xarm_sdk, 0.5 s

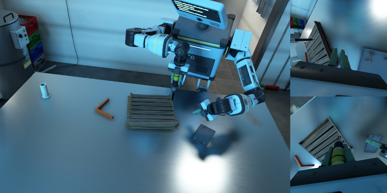R 431 -52 223, 0 0 -100, 0 100 0, 32. L 491 112 80, -31 -58 -75, 32 68 -66, 11. Base. Camera 1493 109 937, -74 -24 -63, -36 93 7
right.set_servo_cartesian([431.2, -52.3, 222.8, -179.9, -0.2, -179.8])
right.set_gripper_position(248)
left.set_servo_cartesian([491.4, 112.3, 80.4, -138.8, -1.6, 153.4])
left.set_gripper_position(83)
base.move(0.0, 0.0, 0.0)

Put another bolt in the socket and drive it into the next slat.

right.set_servo_cartesian([431.1, -52.2, 223.8, -179.9, -0.2, -179.8])
right.set_gripper_position(113)
left.set_servo_cartesian([510.2, 139.6, 63.8, -164.4, 10.7, 110.9])
base.move(0.1, -0.2, 0.0)
